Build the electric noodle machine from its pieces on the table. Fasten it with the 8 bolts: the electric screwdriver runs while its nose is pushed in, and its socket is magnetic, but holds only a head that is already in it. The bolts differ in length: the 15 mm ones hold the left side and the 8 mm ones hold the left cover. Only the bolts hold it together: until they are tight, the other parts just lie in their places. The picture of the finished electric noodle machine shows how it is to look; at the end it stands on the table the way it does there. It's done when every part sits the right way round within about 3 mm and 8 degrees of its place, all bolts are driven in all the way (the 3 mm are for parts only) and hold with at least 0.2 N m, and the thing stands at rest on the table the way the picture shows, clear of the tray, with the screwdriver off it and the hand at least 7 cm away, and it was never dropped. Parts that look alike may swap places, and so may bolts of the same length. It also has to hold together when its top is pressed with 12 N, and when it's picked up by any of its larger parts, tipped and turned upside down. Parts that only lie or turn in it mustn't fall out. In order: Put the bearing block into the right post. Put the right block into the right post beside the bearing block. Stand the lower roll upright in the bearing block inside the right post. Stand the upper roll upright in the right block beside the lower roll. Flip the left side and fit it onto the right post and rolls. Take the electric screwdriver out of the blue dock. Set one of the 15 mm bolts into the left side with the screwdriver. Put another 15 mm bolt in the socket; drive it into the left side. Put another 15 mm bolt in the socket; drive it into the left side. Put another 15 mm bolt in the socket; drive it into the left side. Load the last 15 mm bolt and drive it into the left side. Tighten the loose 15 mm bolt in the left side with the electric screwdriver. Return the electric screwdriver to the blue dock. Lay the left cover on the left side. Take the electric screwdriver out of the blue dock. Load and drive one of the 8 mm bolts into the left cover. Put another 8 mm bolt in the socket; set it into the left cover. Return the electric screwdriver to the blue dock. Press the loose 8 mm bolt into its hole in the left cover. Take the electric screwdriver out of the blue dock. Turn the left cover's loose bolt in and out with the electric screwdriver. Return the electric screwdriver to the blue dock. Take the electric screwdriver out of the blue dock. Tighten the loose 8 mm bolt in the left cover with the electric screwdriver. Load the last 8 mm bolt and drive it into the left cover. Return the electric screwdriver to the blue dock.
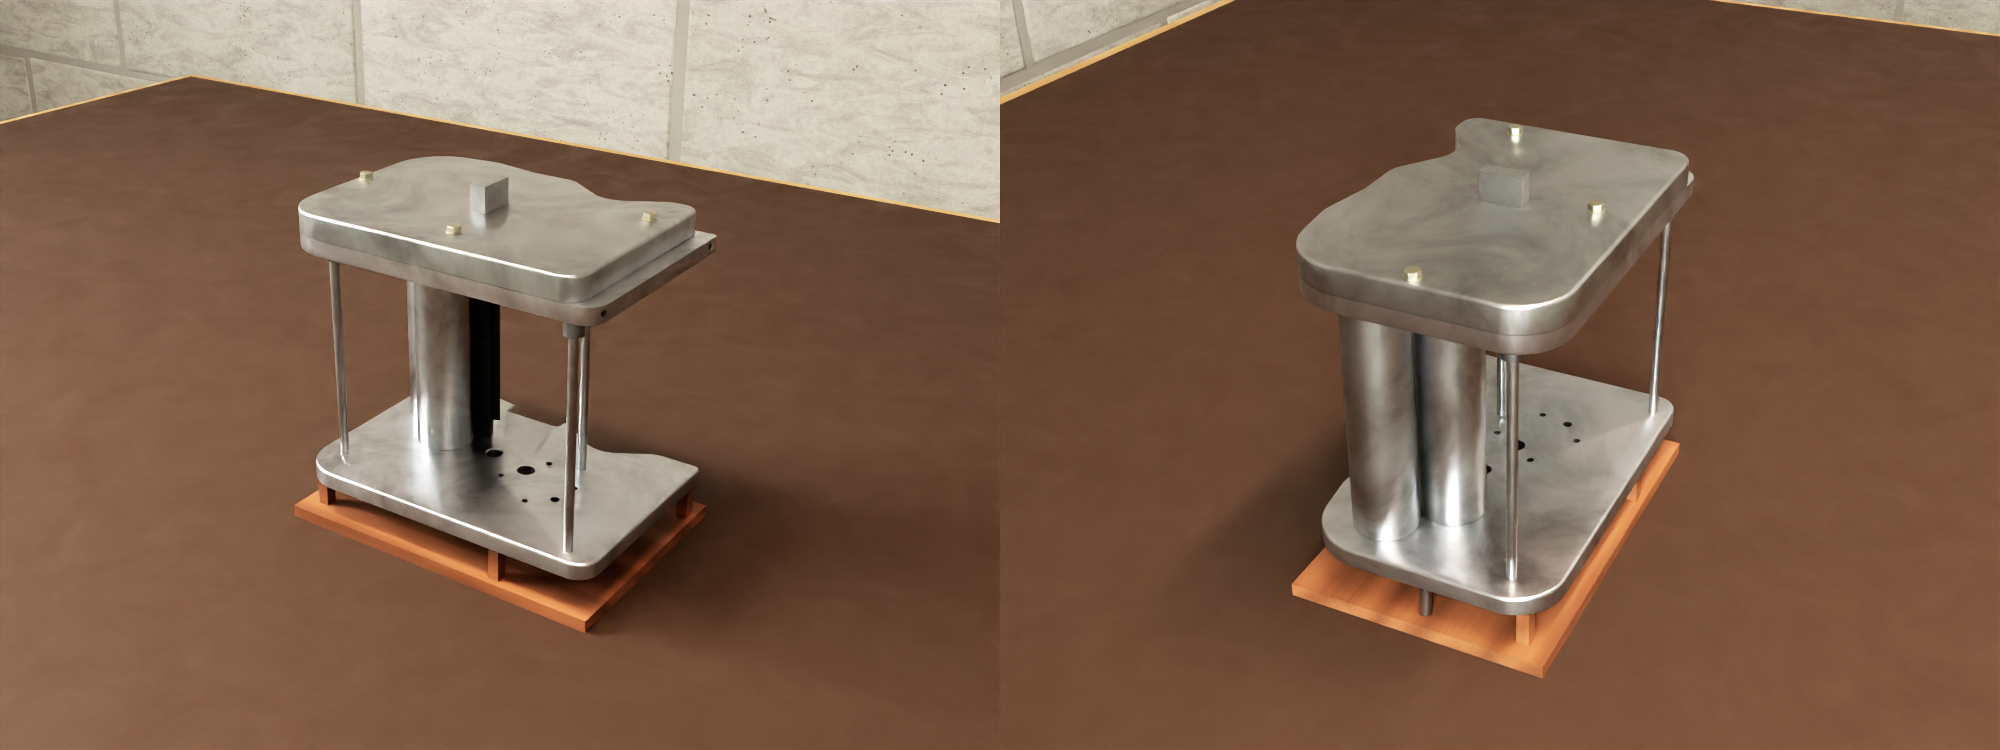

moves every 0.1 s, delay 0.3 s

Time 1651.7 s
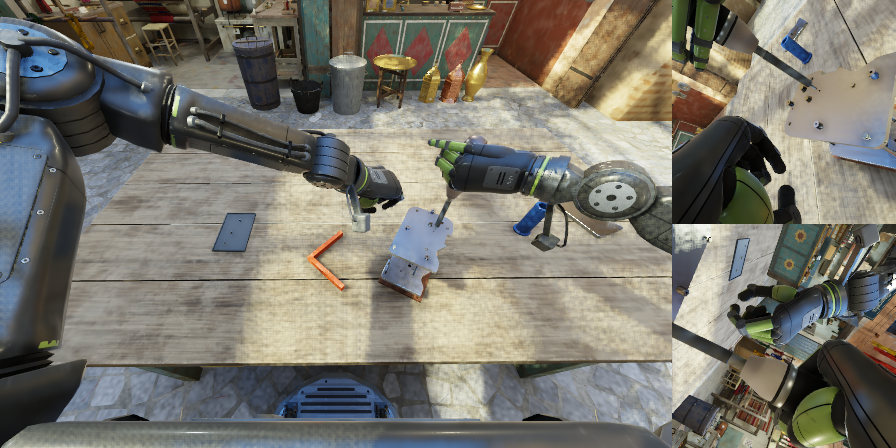C550 R554572347484527595402502483000t515543622i521549625m504544621r488547622l473589609e633559250 L525603344504596526405512471004t517467607i518439608m507457574r490460566l479461560e433526309 E500550

hold
hold
R498498498
hold
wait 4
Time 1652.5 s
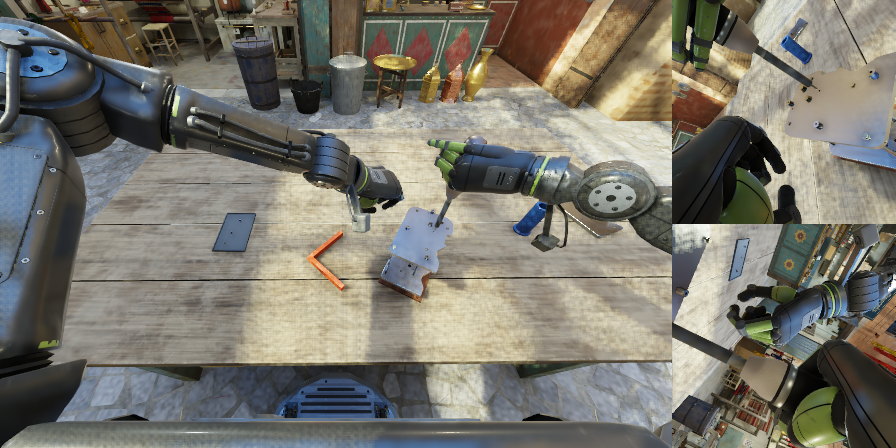C550 R554572347484527595402502483000t515543622i521549625m504544621r488547622l473589609e633559250 L525603344504596526405512471004t517467607i518439608m507457574r490460566l479461560e433526309 E500550

hold
hold
hold
hold
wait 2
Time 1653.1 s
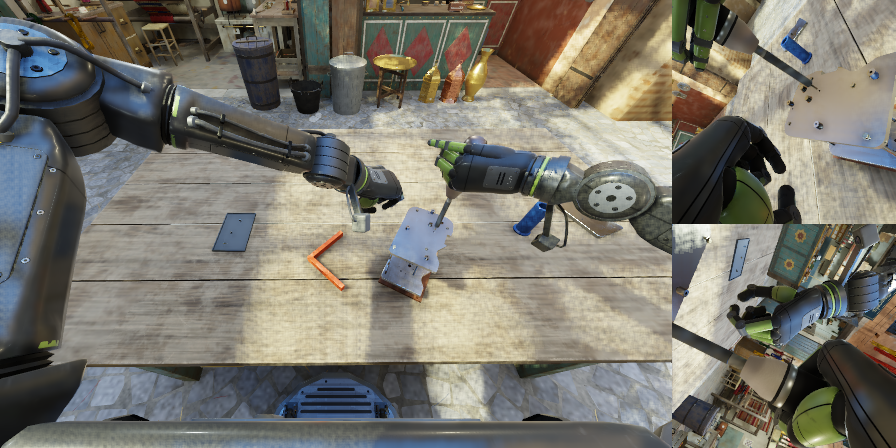C550 R554572347484527595402502483000t515543622i521549625m504544621r488547622l473589609e633559250 L525603344504596526405512471004t517467607i518439608m507457574r490460566l479461560e433526309 E500550

hold
hold
hold
hold
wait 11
